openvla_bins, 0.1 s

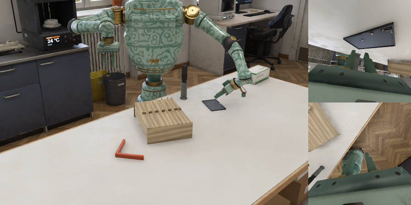R -247 -211 1792, 0 91 41, -100 1 -1, 32. L 385 -42 1974, -64 48 60, -48 36 -80, 26. Base. Camera 834, 0 -91 -41

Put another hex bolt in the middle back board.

128 128 128 128 128 128 74 128 132 130 128 128 128 61 128 128 128
